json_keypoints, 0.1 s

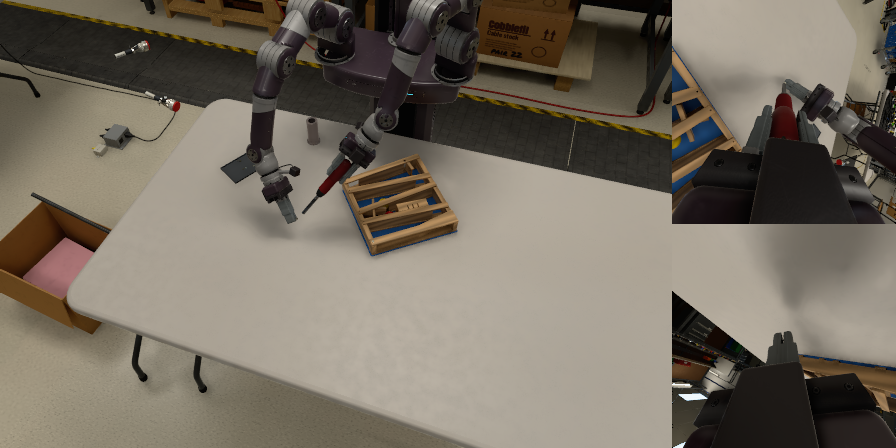R 543 -181 68, 42 53 -73, -87 0 -50, 2. L 463 -55 218, 43 -52 -73, 0 -81 58, 34. Base. Camera 1487 335 1372, -58 -23 -78, -32 95 -4
{"right": {"points": [492.5, -244.8, 155.9, 552.8, -181.2, 73.2, 533.9, -181.2, 62.3]}, "left": {"points": [410.9, 8.2, 305.8, 463.0, -76.6, 233.5, 462.9, -32.6, 202.0]}, "base": [0.0, 0.0, 0.000]}

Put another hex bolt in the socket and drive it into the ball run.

{"right": {"points": [492.5, -244.6, 155.8, 551.9, -181.0, 72.6, 534.6, -181.0, 62.6]}, "left": {"points": [410.7, 8.6, 306.4, 462.9, -72.5, 231.6, 462.9, -36.3, 205.6]}}
